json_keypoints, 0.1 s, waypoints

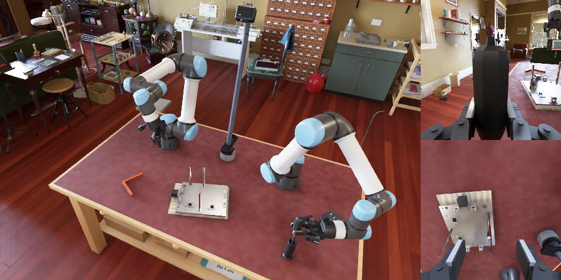R 398 -229 329, -11 26 -96, -96 -27 3, 62. L 541 536 214, 40 -92 -1, -92 -40 -1, 32. Camera 1371 488 1252, -72 -33 -61, -42 91 2
{"right": {"points": [410.5, -260.2, 444.3, 437.4, -218.0, 327.8, 358.3, -239.9, 330.5]}, "left": {"points": [493.6, 646.5, 215.3, 517.7, 526.2, 213.8, 565.1, 546.8, 214.0]}}

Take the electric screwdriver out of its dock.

{"right": {"points": [410.4, -157.7, 468.9, 441.6, -123.6, 350.8, 360.9, -138.9, 353.7]}, "left": {"points": [490.8, 642.1, 267.2, 519.3, 523.6, 267.4, 557.9, 540.3, 267.5]}}
